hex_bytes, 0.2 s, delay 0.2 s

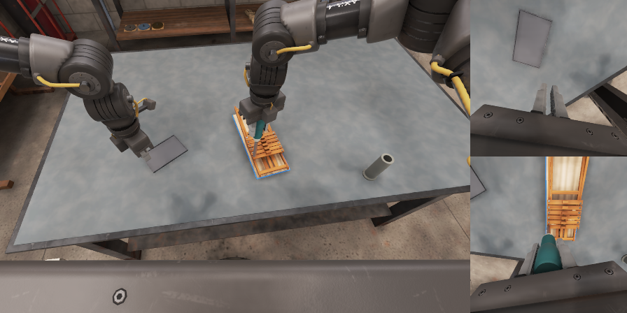R 68 500 407, -1 100 1, 86 0 50, 34. L -263 539 341, 0 100 0, 71 0 -70, 9. Base. Head 0 58. Camera 692, 0 85 53, 100 0 0

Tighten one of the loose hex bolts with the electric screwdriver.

7D97FD80C800800800FFF800800800800800800E95800800800800800
